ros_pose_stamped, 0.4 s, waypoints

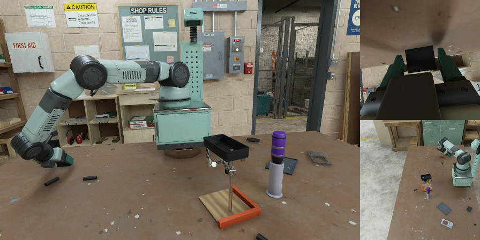R 87 -549 27, -77 1 -64, 0 -100 -1, 68. Camera 917 -73 391, -97 7 -24, 8 100 -4
pose: {position: {x: 0.0873, y: -0.5493, z: 0.0266}, orientation: {x: -0.907, y: 0.000, z: 0.422, w: 0.004}}
gripper: {position: 0.0681}

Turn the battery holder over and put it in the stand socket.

pose: {position: {x: 0.0811, y: -0.5491, z: 0.0302}, orientation: {x: -0.982, y: 0.000, z: 0.189, w: 0.003}}
